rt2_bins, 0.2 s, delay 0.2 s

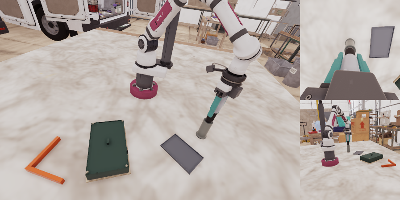R 244 344 909, 0 0 -100, 74 -67 0, 34. Camera 697 155 1258, -78 -12 -62, -23 97 10

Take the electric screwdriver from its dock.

0 129 129 154 129 128 128 255
